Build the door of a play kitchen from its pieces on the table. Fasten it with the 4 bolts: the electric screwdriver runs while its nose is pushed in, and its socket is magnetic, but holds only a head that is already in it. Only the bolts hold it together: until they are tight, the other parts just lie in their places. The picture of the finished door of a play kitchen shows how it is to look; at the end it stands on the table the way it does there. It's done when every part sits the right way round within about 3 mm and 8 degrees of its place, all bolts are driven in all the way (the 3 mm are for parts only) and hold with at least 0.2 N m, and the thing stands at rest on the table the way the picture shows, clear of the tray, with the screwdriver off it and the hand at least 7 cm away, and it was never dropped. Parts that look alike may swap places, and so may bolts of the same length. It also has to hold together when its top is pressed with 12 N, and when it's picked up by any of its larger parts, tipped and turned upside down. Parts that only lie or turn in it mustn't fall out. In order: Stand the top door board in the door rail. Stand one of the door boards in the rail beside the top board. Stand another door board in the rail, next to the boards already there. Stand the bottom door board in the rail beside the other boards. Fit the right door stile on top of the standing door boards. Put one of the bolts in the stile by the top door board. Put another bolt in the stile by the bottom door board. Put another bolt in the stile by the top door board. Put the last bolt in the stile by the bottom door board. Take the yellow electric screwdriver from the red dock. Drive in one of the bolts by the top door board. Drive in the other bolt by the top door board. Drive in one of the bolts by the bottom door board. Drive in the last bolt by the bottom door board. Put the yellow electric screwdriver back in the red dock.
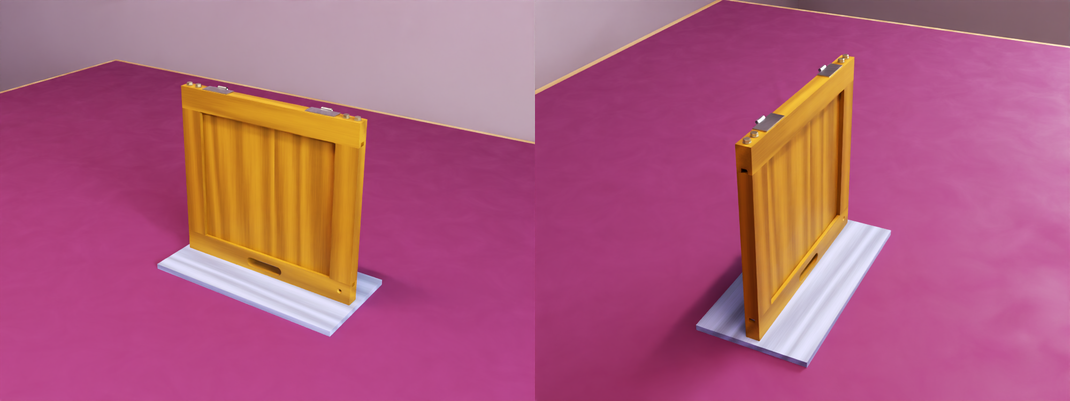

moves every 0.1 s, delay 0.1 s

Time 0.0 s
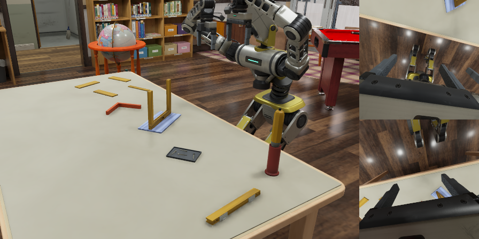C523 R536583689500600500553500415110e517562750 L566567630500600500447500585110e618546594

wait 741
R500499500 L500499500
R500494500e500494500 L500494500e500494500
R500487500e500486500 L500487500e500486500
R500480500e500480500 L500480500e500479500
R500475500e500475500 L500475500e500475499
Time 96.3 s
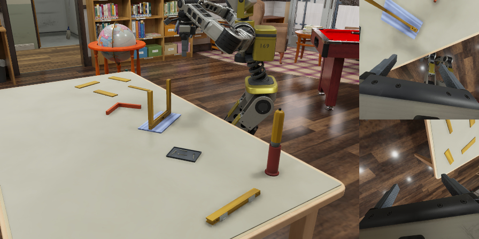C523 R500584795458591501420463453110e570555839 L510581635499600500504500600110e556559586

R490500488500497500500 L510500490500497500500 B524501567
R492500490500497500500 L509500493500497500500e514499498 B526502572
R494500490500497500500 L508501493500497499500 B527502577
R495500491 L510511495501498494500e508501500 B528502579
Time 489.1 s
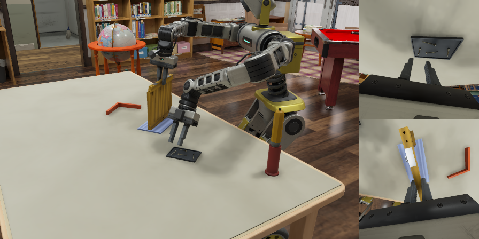C523 R481608608490599505409489540013e511557674 L497644533469585457581500441031e566566515

R498501500497500493500
R499501500497500495500
R499501500
R499501500500500499500
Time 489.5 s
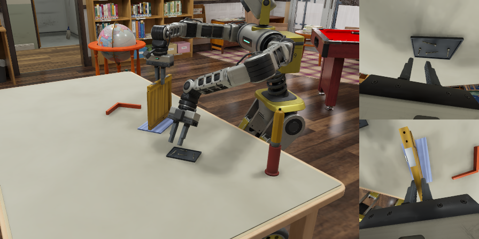C523 R480608609500600500408500540013e511559674 L497644533469585457581500441031e566566515

hold
hold
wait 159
R500501500500500500521
hold
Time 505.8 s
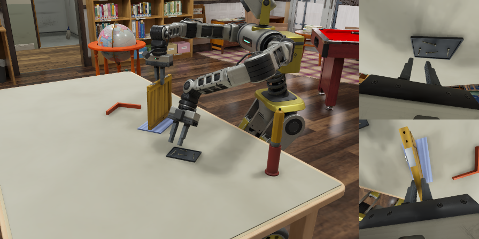C523 R480608608500600500408500540013e511559673 L497644533469585457581500441031e566566515

hold
hold
R500496500 L500502500500500500492
R500489500 L500508501500501500500
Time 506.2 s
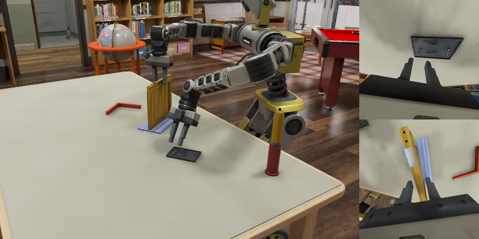C523 R480608609500600500408500540034e511558673 L497644533469585457581500442031e565567515

R500481499 L500513502500502500481
R499476500 L500514502500502500500
R499476504 L500513502500502500500
R501480513500500502500 L499510501
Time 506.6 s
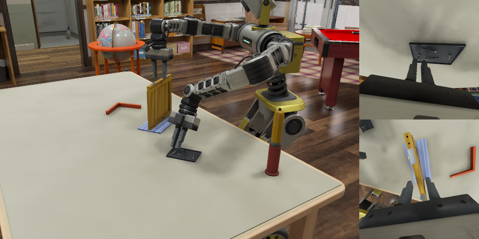C523 R480599609500600500408500540034e512554673 L497650533468585458579500439012e564569516

R503484524499500503500 L499507501500501500500
R505489536499500505500 L500505501
R507493544499500506500 L500504501
R509497549499499506500 L500503501
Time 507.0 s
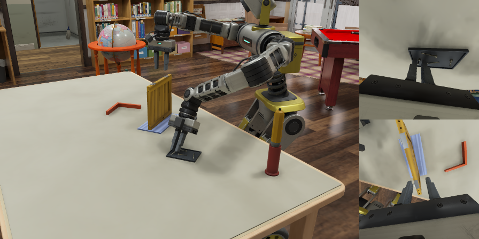C523 R482594623493600499408494540034e510551691 L497652534467585458579500438012e564570516

R509499551499499506500 L500502501500500500488
R509498551499499506500
R509497550500499506500
R510496551500499506500
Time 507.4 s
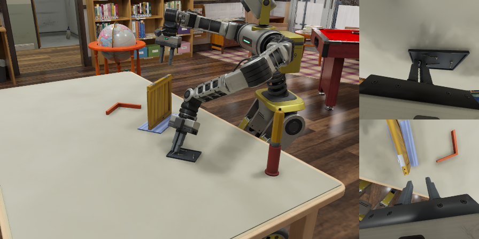C523 R486593645483599497409486539034e514552715 L497652534467585458579500438006e563571517

R510496551499499506500
R510497550499499506500
R509498548500500506500 L500497500
R507498548500500506500 L500488500
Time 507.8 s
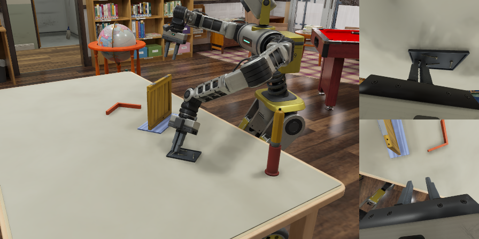C523 R490591667473596495410477538034e526554736 L497652534468585458579500438006e564570516

R506497548499499507500 L498479501502499500500
R508496547499499507500 L495473507504498500500
R508496546500499506500 L492470513508496500500
R506497545500500505500 L487467522513493499500
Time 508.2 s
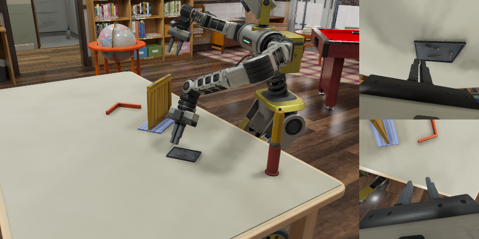C523 R493590687464593493413468537034e544559753 L495641537469587463581504441006e565566515

R504498540500500505500 L484465529517491498500e490485506
R503498529500500504500 L482465534519490497500
R503498517500500502500 L481466535520490497500
R501499507 L481466535520489496500
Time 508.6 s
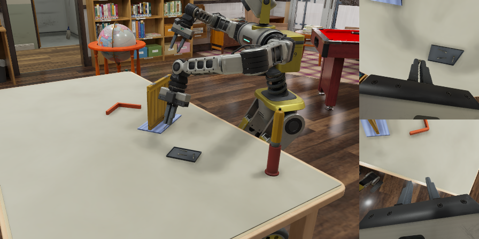C523 R495589700458591493415463537034e558561760 L488626551476596484589515456006e560561519

R500500502500500500500 L482464535520488495500
L483464536519488494500
L484464535519489493500
L483463535518489492500
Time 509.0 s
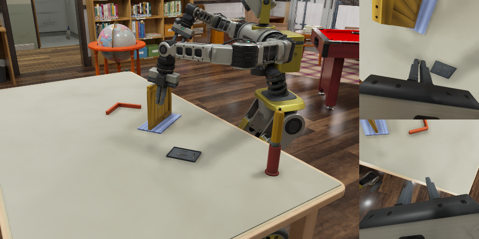C523 R495589701458590493415463537034e558561760 L480611566485599509596516477006e551558526

L482463535518489492500
L483463535517489491500
L485467533516489491500
L487476529513491492500
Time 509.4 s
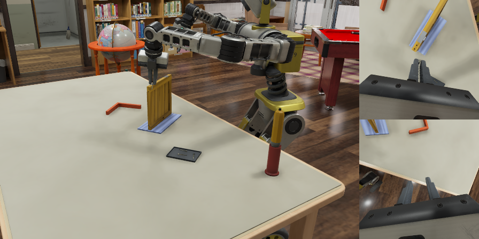C523 R495589701458591493415463537034e558561760 L473595581495594532600506497006e542555536

L490487522509494494500
L494499513505497497500
L498507505502499499500
L499508500
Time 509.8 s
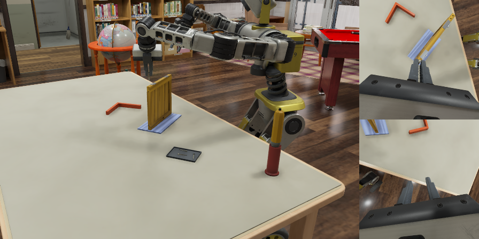C523 R495589701458591493415463537034e558561760 L470593587498591541600500503006e538555542

L500506499
hold
L500501500
hold
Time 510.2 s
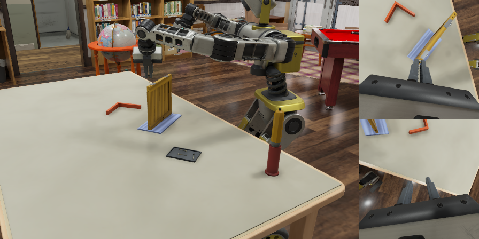C523 R495589701458591493415463537034e558561760 L470594587498591541600501503006e539556541

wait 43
L500502501
L499504501
L499506502499499500500
L500507502498499500500
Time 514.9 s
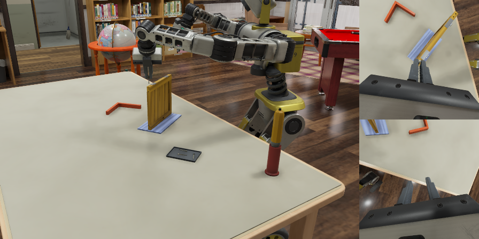C523 R495589701458591493415463537034e558561760 L470596588498591540600501503006e538556541

L500506502
L499504500
L499503500
L500502500
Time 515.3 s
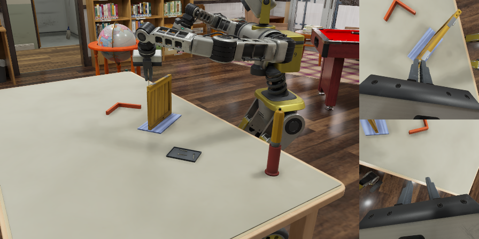C523 R495589701458591493415463537034e558561760 L470598588498592539600501504006e538557542

hold
L500501500501500500500
L500501500505500500500
L500500498510500500500
